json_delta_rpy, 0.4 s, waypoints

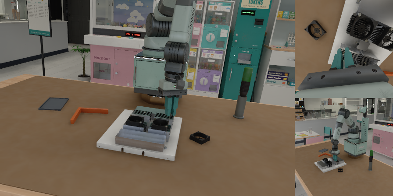R 377 94 89, 0 0 -100, 50 -87 0, 11. Camera 1210 152 428, -93 -17 -33, -20 98 7

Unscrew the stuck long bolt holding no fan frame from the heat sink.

{"arm": {"position": {"x": 0.2, "y": 0.1, "z": 0.2}, "rotation": {"roll": 0.0, "pitch": 0.0, "yaw": 2.0}, "grip": 0.00}}
